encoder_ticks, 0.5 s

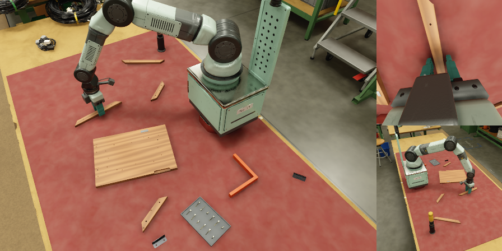R joints 33 64 0 86 1 30 -42, 453 -321 778, 0 0 -100, 15 -99 0, 35. Camera 552 655 1690, -33 -57 -76, -86 51 -1
2419,2781,2046,3026,2057,2386,1571,35

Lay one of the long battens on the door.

2418,2782,2045,3027,2059,2384,1575,0
